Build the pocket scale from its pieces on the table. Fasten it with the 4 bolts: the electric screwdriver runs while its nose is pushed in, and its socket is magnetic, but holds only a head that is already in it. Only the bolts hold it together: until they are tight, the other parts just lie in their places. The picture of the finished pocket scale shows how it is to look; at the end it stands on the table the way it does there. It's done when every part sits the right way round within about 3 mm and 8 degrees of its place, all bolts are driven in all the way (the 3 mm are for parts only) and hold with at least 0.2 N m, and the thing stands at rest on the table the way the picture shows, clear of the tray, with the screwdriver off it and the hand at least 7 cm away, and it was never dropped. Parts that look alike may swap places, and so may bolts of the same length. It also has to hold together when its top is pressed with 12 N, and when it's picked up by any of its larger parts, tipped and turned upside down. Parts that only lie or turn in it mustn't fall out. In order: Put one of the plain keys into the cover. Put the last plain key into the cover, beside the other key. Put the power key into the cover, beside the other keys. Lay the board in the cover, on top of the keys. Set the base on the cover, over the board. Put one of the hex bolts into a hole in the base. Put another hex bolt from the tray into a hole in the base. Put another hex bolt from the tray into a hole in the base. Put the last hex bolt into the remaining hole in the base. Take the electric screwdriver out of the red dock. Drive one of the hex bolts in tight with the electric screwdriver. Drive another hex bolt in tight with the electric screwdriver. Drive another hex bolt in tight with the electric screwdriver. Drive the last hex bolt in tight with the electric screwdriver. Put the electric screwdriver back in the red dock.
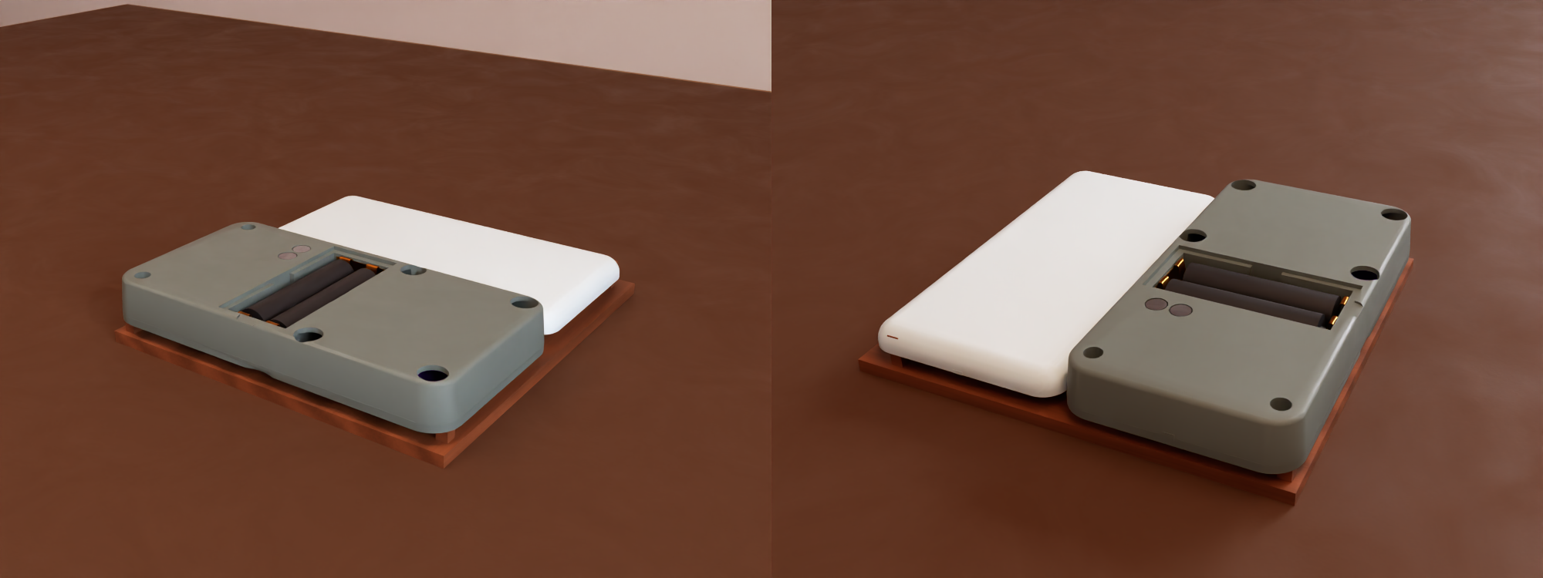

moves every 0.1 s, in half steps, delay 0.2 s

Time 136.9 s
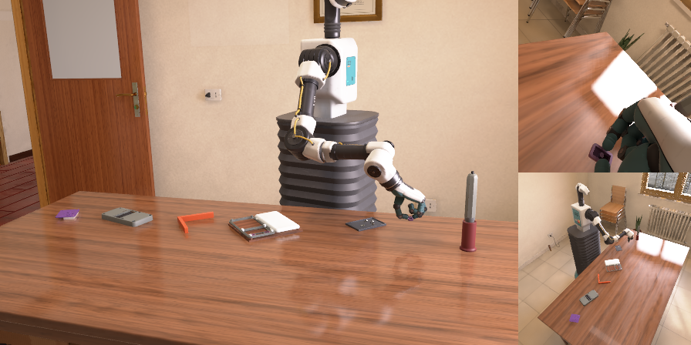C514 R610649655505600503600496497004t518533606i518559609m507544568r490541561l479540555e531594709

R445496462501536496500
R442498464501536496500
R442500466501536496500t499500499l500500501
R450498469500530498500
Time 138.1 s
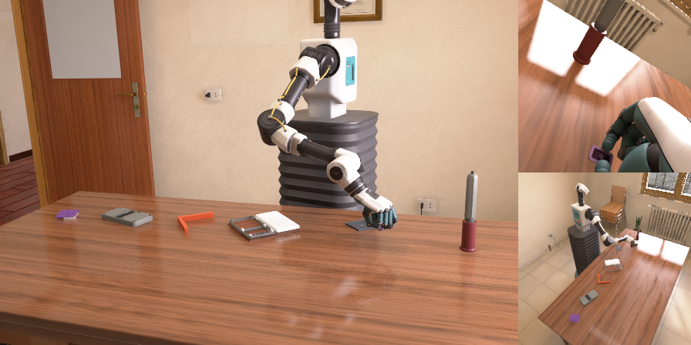C514 R585650638511599501584491446004t517532607i518558608m507544569r490541561l478540556e507579706

hold
B499500495
B498501485
R500496502 B496502471
B494502458
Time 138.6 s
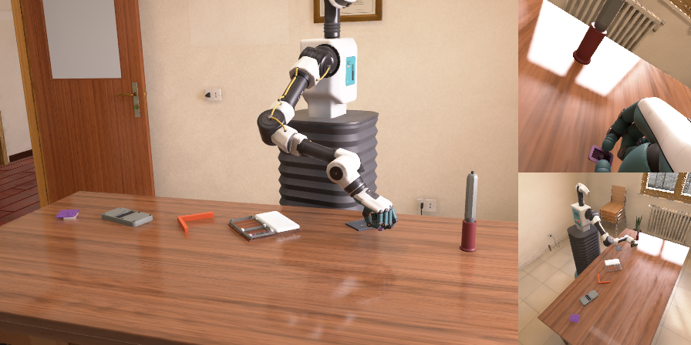C514 R584650638511599501584491446004t517532607i518558608m507544569r490541561l478540556e507579706

B492503447
B491503438
B489504430
B489504427
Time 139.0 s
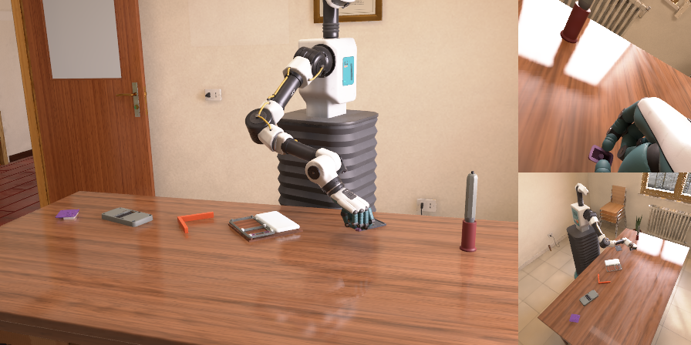C514 R564650640511599500577491436004t517532607i518558608m507544569r490541561l478540556e495579716

B489504425
B490504428
B490504431
B491504439
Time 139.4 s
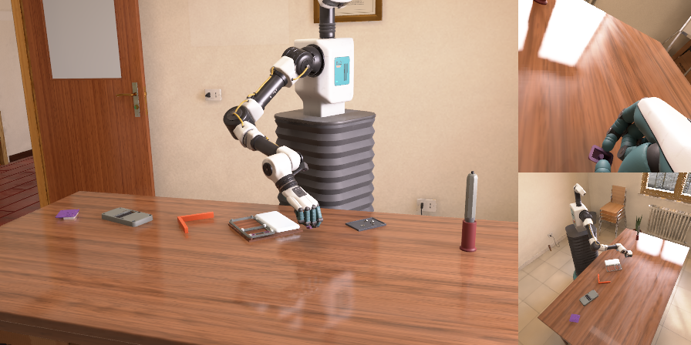C514 R527650650511599498561491421004t517532607i518558608m507544569r490541561l478540556e477579739

B492503448
B494502459
B496501472
B498501486
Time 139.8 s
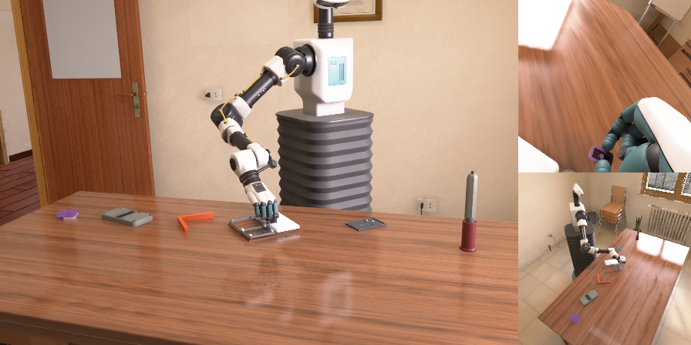C514 R498650664511599495545491411004t517532607i518558608m507544569r490541561l478540556e465579761

Rt501501499
hold
hold
hold
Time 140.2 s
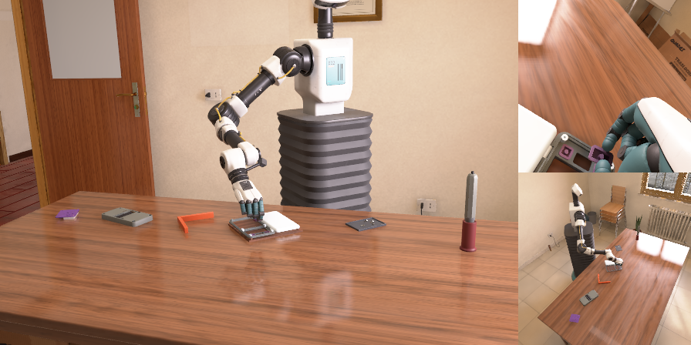C514 R490650669510599495541491409004t517532607i518558608m507544569r490541561l478540556e463579768

hold
hold
hold
hold
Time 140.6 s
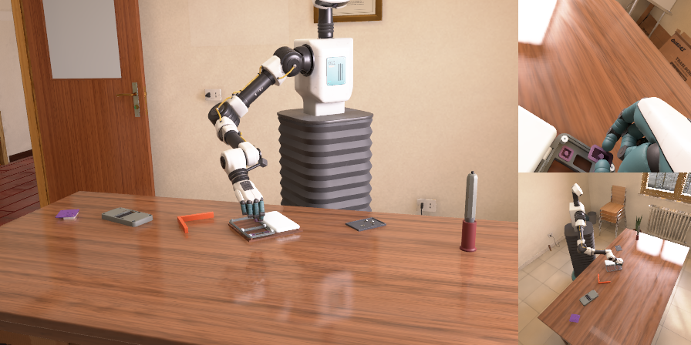C514 R491650669510599495541491409004t517532607i518558608m507544569r490541561l478540556e463579768

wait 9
Rt500502498
hold
hold
hold
hold
